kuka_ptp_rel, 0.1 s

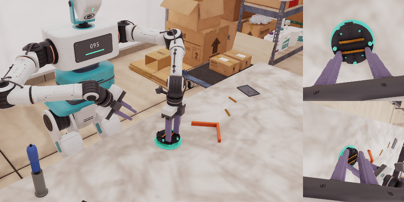R joints 86 49 -87 106 -64 55 -132, 449 -37 159, -1 71 -71, 0 71 71, 24. L joints 96 16 -112 66 104 -75 62, 560 105 43, -1 0 -100, -26 97 0, 60. Torso joints 288. Base. Camera 1354 -753 911, -63 58 -51, 67 74 1

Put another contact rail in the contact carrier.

L: PTP_REL {A1 -0.04, A2 0.02, A3 0.02, A4 0.00, A5 0.00, A6 0.05, A7 -0.02}
L: GRIP(74.5)
